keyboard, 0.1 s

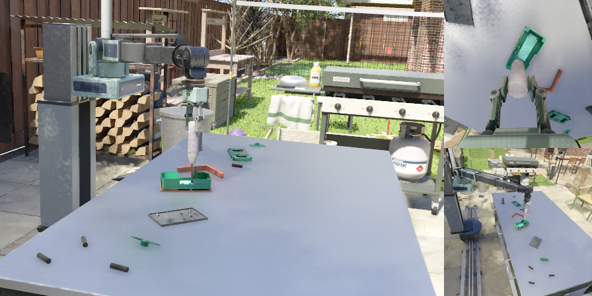R -76 337 1740, 1 100 -1, -64 1 77, 37. Base. Camera 555, 1 23 97, 100 -5 0

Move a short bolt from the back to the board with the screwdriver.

> r1 x37
